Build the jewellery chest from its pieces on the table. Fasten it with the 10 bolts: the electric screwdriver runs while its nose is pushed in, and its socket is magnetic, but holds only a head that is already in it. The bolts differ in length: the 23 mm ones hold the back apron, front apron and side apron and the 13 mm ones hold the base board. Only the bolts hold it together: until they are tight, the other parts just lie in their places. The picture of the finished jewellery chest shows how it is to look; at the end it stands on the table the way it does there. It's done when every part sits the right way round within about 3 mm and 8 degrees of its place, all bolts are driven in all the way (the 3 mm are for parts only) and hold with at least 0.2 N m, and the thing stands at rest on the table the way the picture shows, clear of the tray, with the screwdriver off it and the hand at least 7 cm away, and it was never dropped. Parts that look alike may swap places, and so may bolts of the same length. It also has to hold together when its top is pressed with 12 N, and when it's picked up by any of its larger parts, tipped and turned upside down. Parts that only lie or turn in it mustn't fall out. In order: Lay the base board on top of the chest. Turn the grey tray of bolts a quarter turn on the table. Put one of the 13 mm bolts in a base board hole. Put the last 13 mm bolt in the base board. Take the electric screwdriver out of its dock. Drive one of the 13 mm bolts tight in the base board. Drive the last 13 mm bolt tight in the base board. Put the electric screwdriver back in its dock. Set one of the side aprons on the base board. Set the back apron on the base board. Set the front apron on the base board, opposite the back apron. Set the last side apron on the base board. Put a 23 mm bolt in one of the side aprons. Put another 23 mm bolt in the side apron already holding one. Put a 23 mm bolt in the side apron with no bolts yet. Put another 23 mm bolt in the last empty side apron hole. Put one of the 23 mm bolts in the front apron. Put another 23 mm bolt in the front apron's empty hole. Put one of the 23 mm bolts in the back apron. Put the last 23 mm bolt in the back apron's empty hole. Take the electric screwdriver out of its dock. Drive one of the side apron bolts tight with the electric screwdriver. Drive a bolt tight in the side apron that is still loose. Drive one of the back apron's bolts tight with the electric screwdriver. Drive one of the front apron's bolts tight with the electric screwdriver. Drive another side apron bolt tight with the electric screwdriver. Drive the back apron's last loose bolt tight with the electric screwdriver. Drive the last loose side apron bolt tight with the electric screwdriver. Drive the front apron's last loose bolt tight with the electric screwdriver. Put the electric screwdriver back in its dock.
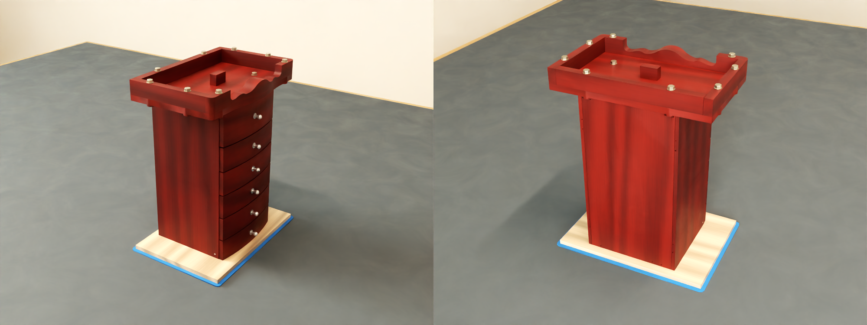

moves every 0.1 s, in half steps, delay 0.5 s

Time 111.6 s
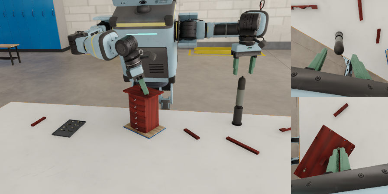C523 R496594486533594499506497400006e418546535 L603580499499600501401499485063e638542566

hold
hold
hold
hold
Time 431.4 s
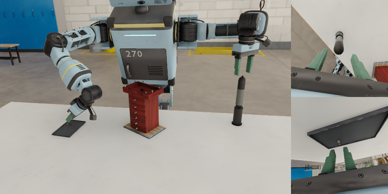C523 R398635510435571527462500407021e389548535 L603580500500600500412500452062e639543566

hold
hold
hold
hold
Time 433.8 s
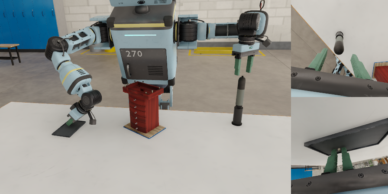C523 R397641510435571527462500407012e389552535 L603580500500600500412500452062e639542566

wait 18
R499498501
R499486501
R503470500500500497500
R514456496501500490500
R529448494501498484500
R549440493501496474500
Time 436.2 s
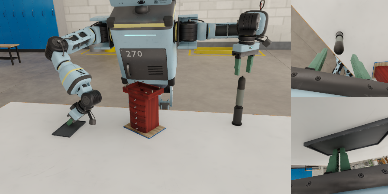C523 R397641510435571527462500407006e389552535 L603580500500600500412500452062e639543566

R563432492501496469500
R570426491501496466500
R575426492501494463500
R575430495501492463500
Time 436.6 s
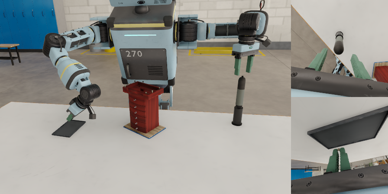C523 R399633509438574526462502407006e387548536 L603580500500600500412500452062e639543566

R576434496500494465500
R580434494498494463500
R583434494498492463500
R586434494497492465500
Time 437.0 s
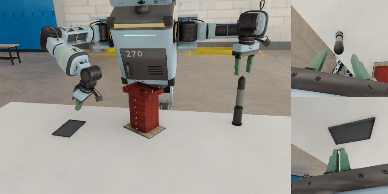C523 R414618508457587525468511406006e383540539 L603580500500600500412500452062e639543566

R592438494497494465500
R594444491497494465500e518488489
R594448488495492463500
R596450489494492465500
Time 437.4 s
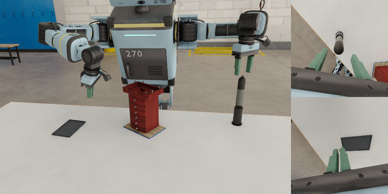C523 R431603507481596522477517404006e381534540 L603580500500600500412500452062e639543566

R599452489494494465500
R601454486492494464500
R604462486492492464500
R607472486492492464500
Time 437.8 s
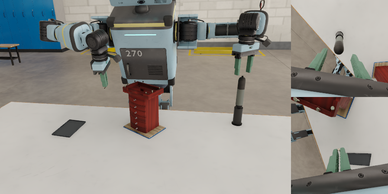C523 R452589505506598519488519403006e384531539 L603580500500600500412500452062e639542566

R608484487491494465500
R606500487491494465500
R596514489490494467500
R575530492492496474500
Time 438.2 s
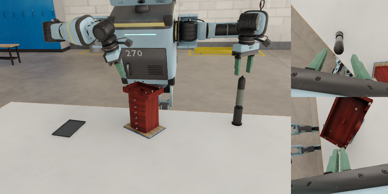C523 R474578502531594515498516401006e390532535 L603580500500600500412500452062e639542566

R551538495493498481500
R524538497
R504532501498500496500
hold
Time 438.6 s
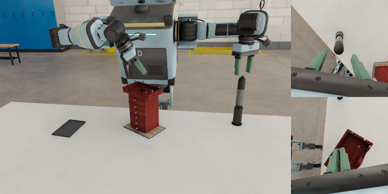C523 R498576500554583512508510401006e399538530 L603580500500600500412500452062e639542566

hold
R500500500
hold
hold
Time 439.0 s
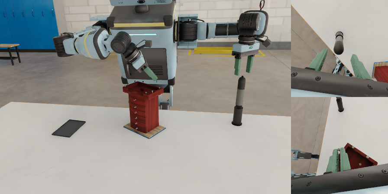C523 R507583499563577510510505401006e403547528 L603580500500600500412500452062e639542566

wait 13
R500502500
R499506499
R497510500
R497512500
R497510500
R500508500
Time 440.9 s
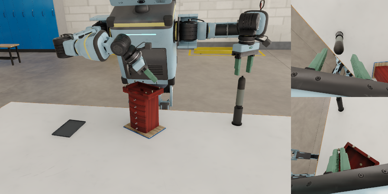C523 R507584499564576510510504401006e402548528 L603580500500600500412500452062e639542566

R500506500
R500504500
hold
R501502501
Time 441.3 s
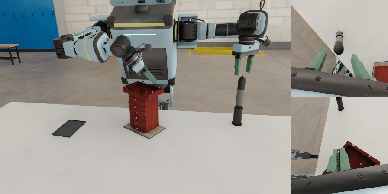C523 R506586499564576510510504401006e402549528 L603580500500600500412500452062e639542566

hold
R497500503
hold
R496500502
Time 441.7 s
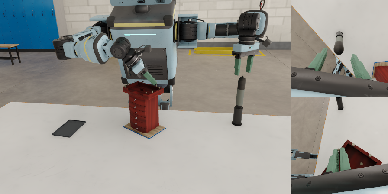C523 R506588499564576510510504401006e402550528 L603580500500600500412500452062e639542566

R497500500
R501498499
hold
R500500500
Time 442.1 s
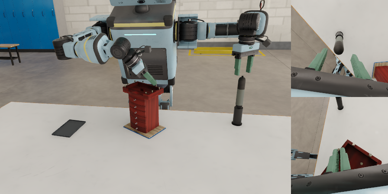C523 R506588499564576509510504401006e402550528 L603580500500600500412500452062e639542566

R499502501
hold
R500502503
hold
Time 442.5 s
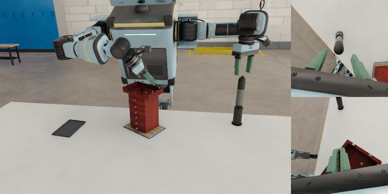C523 R506588499564576510510504401006e402550528 L603580500500600500412500452062e639542566

hold
R500500500
hold
hold
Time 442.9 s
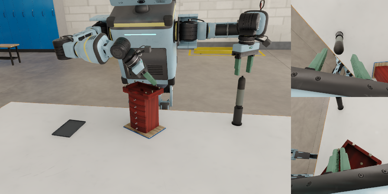C523 R506588499564576510510504401006e402550528 L603580500500600500412500452062e639542566

hold
hold
hold
hold
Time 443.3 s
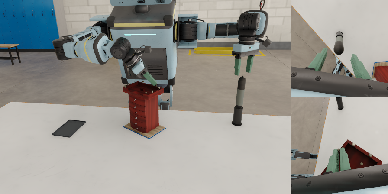C523 R506588499564576510510504401006e402550528 L603580500500600500412500452062e639542566

hold
hold
hold
hold
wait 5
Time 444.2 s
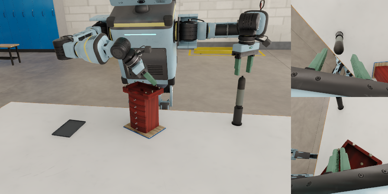C523 R506588499564576510510504401006e402550528 L603580500500600500412500452062e639542566

hold
hold
hold
hold
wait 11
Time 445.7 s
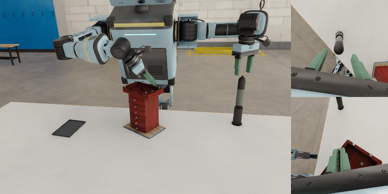C523 R506588499564576510510504401006e402550528 L603580500500600500412500452062e639542566

hold
hold
hold
hold
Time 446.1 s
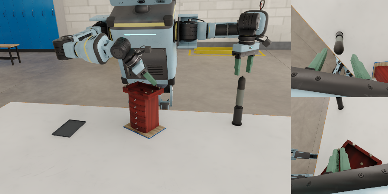C523 R506588499564576510510504401006e402550528 L603580500500600500412500452062e639542566

hold
hold
hold
hold
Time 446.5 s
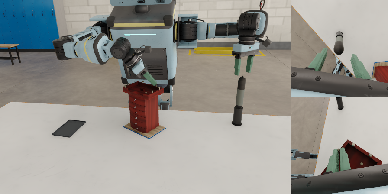C523 R506588499564576510510504401006e402550528 L603580500500600500412500452062e639542566

hold
hold
hold
hold
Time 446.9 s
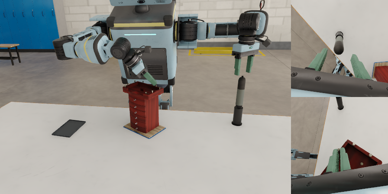C523 R506588499564576510510504401006e402550528 L603580500500600500412500452062e639542566

hold
hold
hold
hold
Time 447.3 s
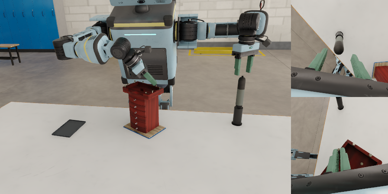C523 R506588499564576510510504401006e402550528 L603580500500600500412500452062e639542566

hold
hold
hold
hold
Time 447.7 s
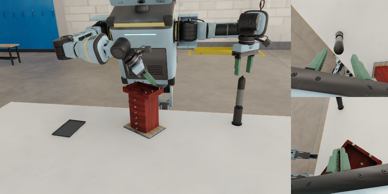C523 R506588499564576510510504401006e402550528 L603580500500600500412500452062e639542566

hold
hold
hold
hold
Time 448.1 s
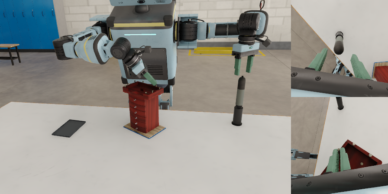C523 R506588499564576510510504401006e402550528 L603580500500600500412500452062e639542566

hold
hold
hold
hold
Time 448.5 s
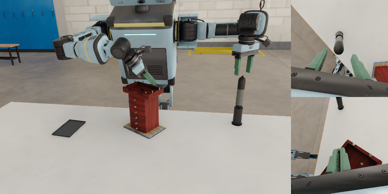C523 R506588499564576510510504401006e402550528 L603580500500600500412500452062e639542566

hold
hold
hold
hold
